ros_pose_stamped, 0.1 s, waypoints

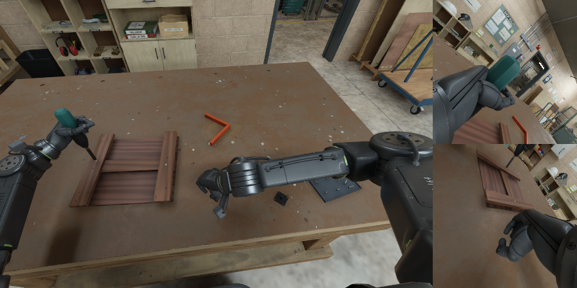R 393 -21 63, -1 -1 -100, 73 68 -2, 4, tips 15 28 91, 15 52 92, 5 36 62, -8 34 55, -18 33 50. L 605 311 198, 25 -97 4, -96 -26 -12, 0, tips 14 -25 105, 17 -31 98, 5 -36 69, -8 -32 66, -20 -31 65. Base. Camera 131 -9 593, 65 -8 -76, -12 -99 0
right_pose: {position: {x: 0.3931, y: -0.0206, z: 0.0626}, orientation: {x: -0.397, y: -0.918, z: 0.006, w: 0.005}}
right_gripper: {position: 0.0036}
right_thumb: {thumb_x: 0.0150, thumb_y: 0.0277, thumb_z: 0.0909}
right_index: {index_x: 0.0151, index_y: 0.0516, index_z: 0.0916}
right_middle: {middle_x: 0.0048, middle_y: 0.0361, middle_z: 0.0620}
right_ring: {ring_x: -0.0083, ring_y: 0.0339, ring_z: 0.0554}
right_little: {little_x: -0.0180, little_y: 0.0331, little_z: 0.0498}
left_pose: {position: {x: 0.6046, y: 0.3114, z: 0.1984}, orientation: {x: 0.523, y: -0.456, z: 0.595, w: 0.406}}
left_gripper: {position: 0.0000}
left_thumb: {thumb_x: 0.0142, thumb_y: -0.0249, thumb_z: 0.1049}
left_index: {index_x: 0.0165, index_y: -0.0308, index_z: 0.0982}
left_middle: {middle_x: 0.0049, middle_y: -0.0362, middle_z: 0.0687}
left_ring: {ring_x: -0.0084, ring_y: -0.0320, ring_z: 0.0665}
left_little: {little_x: -0.0200, little_y: -0.0311, little_z: 0.0648}
base: {forward: 0.0000, left: 0.0000, turn_left: 0.000}

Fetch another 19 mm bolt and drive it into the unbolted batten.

right_pose: {position: {x: 0.3928, y: -0.0204, z: 0.0631}, orientation: {x: -0.397, y: -0.918, z: 0.006, w: 0.005}}
right_gripper: {position: 0.0035}
right_thumb: {thumb_x: 0.0150, thumb_y: 0.0282, thumb_z: 0.0904}
right_index: {index_x: 0.0149, index_y: 0.0506, index_z: 0.0910}
right_middle: {middle_x: 0.0047, middle_y: 0.0362, middle_z: 0.0622}
right_ring: {ring_x: -0.0083, ring_y: 0.0339, ring_z: 0.0556}
right_little: {little_x: -0.0179, little_y: 0.0331, little_z: 0.0498}
left_pose: {position: {x: 0.6063, y: 0.3136, z: 0.1990}, orientation: {x: 0.517, y: -0.454, z: 0.601, w: 0.407}}
left_thumb: {thumb_x: 0.0172, thumb_y: -0.0462, thumb_z: 0.0988}
left_index: {index_x: 0.0194, index_y: -0.0165, index_z: 0.0877}
left_middle: {middle_x: 0.0051, middle_y: -0.0369, middle_z: 0.0624}
left_ring: {ring_x: -0.0087, ring_y: -0.0339, ring_z: 0.0550}
left_little: {little_x: -0.0180, little_y: -0.0332, little_z: 0.0502}
base: {forward: 0.0001, left: 0.0001, turn_left: 0.000}
